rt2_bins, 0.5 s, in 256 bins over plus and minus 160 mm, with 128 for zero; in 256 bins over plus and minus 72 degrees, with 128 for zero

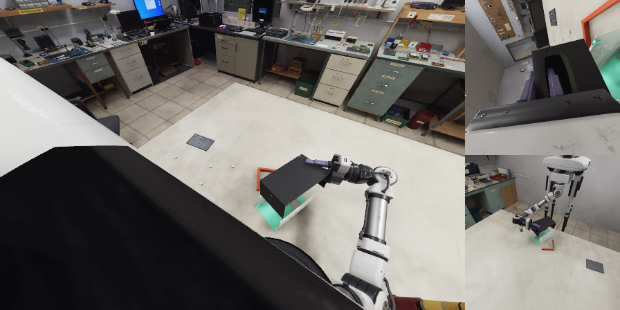R 702 14 215, -22 96 -16, -1 -17 -99, 22. Base. Head 35 50. Camera 234 44 709, 53 37 -77, 57 -82 0

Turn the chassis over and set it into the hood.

0 127 127 120 132 130 131 255 128 128 128 128 128
